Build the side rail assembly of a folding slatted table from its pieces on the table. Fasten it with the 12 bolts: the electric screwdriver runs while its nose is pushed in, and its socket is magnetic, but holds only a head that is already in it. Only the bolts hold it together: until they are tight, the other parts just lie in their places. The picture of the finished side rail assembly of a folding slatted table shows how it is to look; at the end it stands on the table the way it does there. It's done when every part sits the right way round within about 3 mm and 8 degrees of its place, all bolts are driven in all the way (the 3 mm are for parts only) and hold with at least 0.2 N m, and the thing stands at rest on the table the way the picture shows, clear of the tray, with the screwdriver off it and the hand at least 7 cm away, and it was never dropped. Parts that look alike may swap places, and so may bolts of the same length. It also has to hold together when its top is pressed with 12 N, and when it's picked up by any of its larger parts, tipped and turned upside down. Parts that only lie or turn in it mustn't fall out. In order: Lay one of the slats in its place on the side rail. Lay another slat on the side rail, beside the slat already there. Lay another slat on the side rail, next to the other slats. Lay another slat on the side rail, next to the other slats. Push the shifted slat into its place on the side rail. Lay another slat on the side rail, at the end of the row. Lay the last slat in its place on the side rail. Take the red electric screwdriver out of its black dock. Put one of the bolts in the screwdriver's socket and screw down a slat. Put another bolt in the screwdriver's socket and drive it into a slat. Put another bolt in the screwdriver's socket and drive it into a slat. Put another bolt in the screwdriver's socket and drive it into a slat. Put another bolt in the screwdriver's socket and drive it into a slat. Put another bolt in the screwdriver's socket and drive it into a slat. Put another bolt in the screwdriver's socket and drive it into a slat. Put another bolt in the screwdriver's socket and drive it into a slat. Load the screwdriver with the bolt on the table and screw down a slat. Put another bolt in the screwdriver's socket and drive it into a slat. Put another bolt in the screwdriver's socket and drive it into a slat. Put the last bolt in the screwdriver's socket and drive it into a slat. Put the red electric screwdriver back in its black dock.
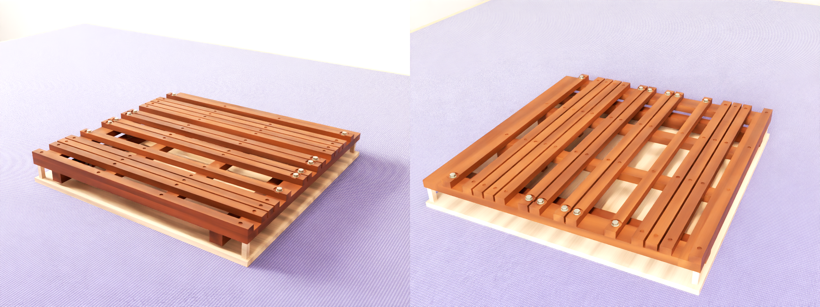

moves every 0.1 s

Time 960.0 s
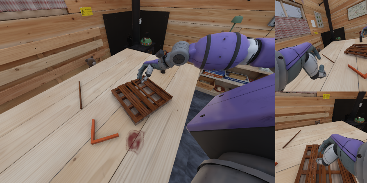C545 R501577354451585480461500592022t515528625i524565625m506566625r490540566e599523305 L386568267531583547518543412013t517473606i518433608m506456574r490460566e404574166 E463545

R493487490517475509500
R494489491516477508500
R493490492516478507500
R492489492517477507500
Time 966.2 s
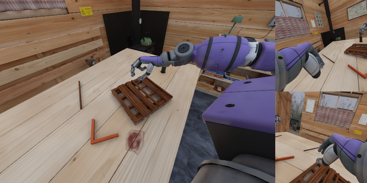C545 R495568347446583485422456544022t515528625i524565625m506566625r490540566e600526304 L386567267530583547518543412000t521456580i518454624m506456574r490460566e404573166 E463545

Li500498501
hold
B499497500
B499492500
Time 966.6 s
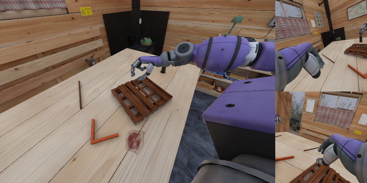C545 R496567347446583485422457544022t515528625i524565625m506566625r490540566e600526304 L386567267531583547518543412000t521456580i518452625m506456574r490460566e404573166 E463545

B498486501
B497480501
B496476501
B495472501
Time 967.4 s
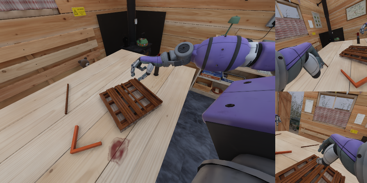C545 R498566345446583484421457543022t515528625i524565625m506566625r490540566e602525302 L390566263530583547520543412000t521456580i518452625m506456574r490460566e408572161 E463545

B493462501
B493463502
B494464502
B495466501
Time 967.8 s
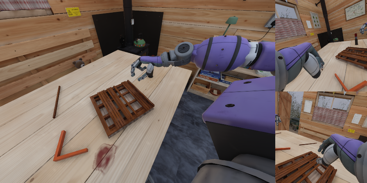C545 R502568345446583485422456544022t515528625i524565625m506566625r490540566e605526300 L392567265531583547518543412000t521456580i518452625m506456574r490460566e408573163 E463545

B495469501
B495472501
B495475501
B496480501
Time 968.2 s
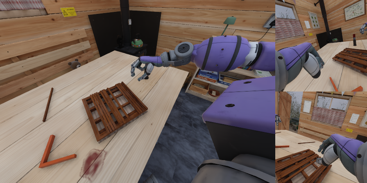C546 R499565346446582484421456543022t515528625i524565625m506566625r490540566e603524303 L390565265530583547519543412000t521456580i518452625m506456574r490460566e408571163 E463545

B498485501
B499490500
hold
hold
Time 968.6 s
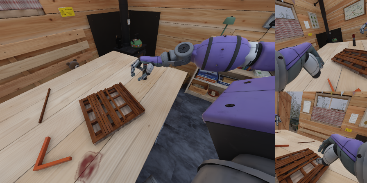C545 R498566343446582484421456543022t515528625i524565625m506566625r490540566e603525301 L389566262530583547519543412000t521456580i518452625m506456574r490460566e408572161 E463545

hold
hold
hold
hold
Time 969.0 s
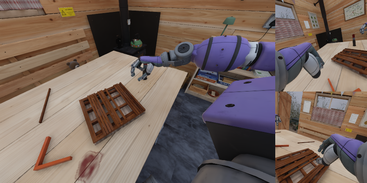C545 R498566343446583484421456543022t515528625i524565625m506566625r490540566e603525301 L390566262530583547519543412000t521456580i518452625m506456574r490460566e409572161 E463545

hold
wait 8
L503501501500501501500
L512504505499503503500
L523507509499506506500
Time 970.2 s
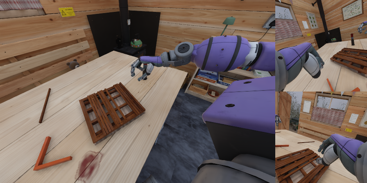C545 R498566343446583484421456543022t515528625i524565625m506566625r490540566e603525301 L393567263529584545516543411000t521456580i518452625m506456574r490460566e409572161 E463545

L535511514498510509500
L544514519497513510500
L547514521497514511500
L548515522497514511500
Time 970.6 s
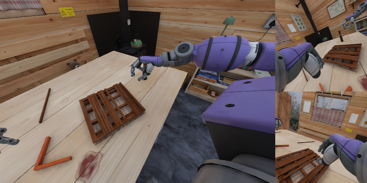C545 R498566343446583484421457543022t515528625i524565625m506566625r490540566e603525301 L411573271523590537492539408000t521456580i518452625m506456574r490460566e406572165 E463545

L548515522496514510500
L547515522496515509500e493511537
L548514523496515509500
L549514523496515509500
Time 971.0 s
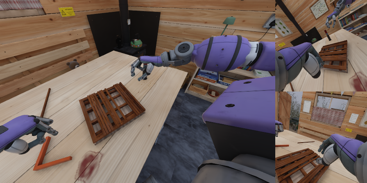C545 R498566343446583484421457543022t515528625i524565625m506566625r490540566e603525301 L431579280517595527468531410000t521456580i518452625m506456574r490460566e403575179 E463545

L549514522495516509500
L547514521495516508500
L548514522495516508500
L549514522495516508500
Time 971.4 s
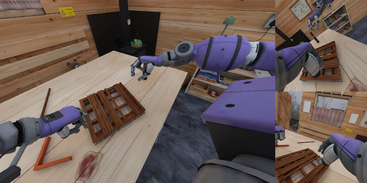C545 R498566343446583484421457543022t515528625i524565625m506566625r490540566e603525301 L450586289510598516445519419000t521456580i518452625m506456574r490460566e405580201 E463545

L547513523494515507500
L548512523494516506500
L549513522494516506500
L545515519494515506500
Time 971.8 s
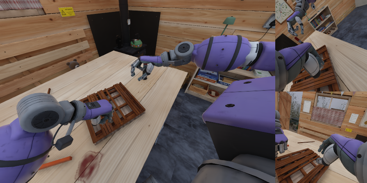C545 R498566343446583484421457543022t515528625i524565625m506566625r490540566e603525301 L470591298503600505426506433000t521456580i518452625m506456574r490460566e413580224 E463545

L539520517494513505500
L529525513496510503500
L515530506498505501500
L504530501
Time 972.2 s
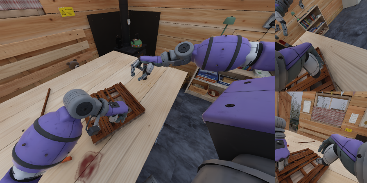C545 R498566343446583484421457543022t515528625i524565625m506566625r490540566e603525301 L480603302499600499419499442000t521456580i518452625m506456574r490460566e421581234 E463545

L500525500
L500518500
L500509500
hold
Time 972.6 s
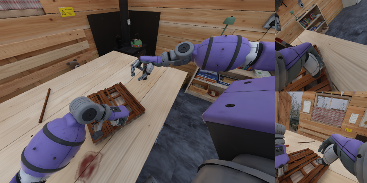C545 R498566343446583484421456543022t515528625i524565625m506566625r490540566e603525301 L480609302499600500419499442000t521456580i518452625m506456574r490460566e422584231 E463545

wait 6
Rt501501499i499499500
Rt502509494i497496500m499492494
Rt504517481i495491501m499482479
Rt506517464i495486500m499479463
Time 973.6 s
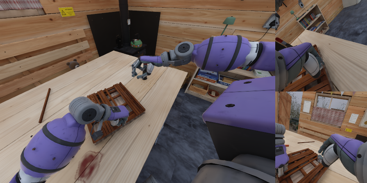C545 R498566343446583484421456543000t518542613i520560626m506552611r490540566e603525301 L480609302499600500419499441000t521456580i518452625m506456574r490460566e422584231 E463545

Rt504508463m499489461
Rt502499475m500496475
Rt500497491i499497499m501499487
Rt500498497i499497499m501499494
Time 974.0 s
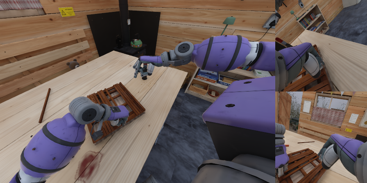C545 R498566343446583484421456543000t521545582i517550625m505543577r490540566e603525301 L480609302499600500419499441000t521456580i518452625m506456574r490460566e422584231 E463545

hold
hold
hold
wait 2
R498501500
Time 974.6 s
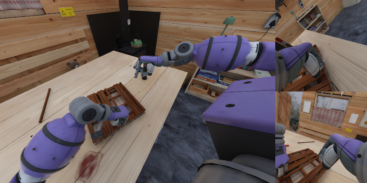C545 R498566343446583484421456543000t521544581i517548625m506543575r490540566e603525301 L480609302499600500419499441000t521456580i518452625m506456574r490460566e422584231 E463545

R490504503500501497500
R481508507500502494500
R472513511500503492500
R466515515501504491500
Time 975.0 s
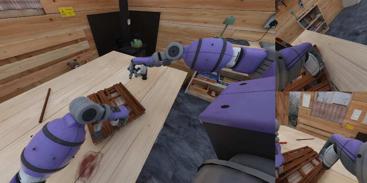C545 R489570347453587485419464545000t521544581i517548625m506543575r490540566e598532307 L480609302499600500419499441000t521456580i518452625m506456574r490460566e422584231 E463545

R461515517501505490500
R456517518501505489500
R450520518502506487500e444527530
R449521518503507487500 Le502501499
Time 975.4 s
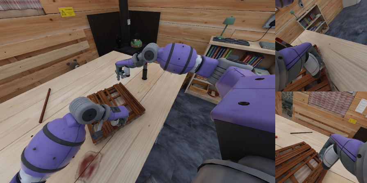C545 R470578354467594489417477551000t521544581i517548625m506543575r490540566e579546319 L480609302499600500419499441000t521456580i518452625m506456574r490460566e422584231 E463545

R449521518503507487500
R451523519503506487500
R450521521504506487500
R450522521504506486500
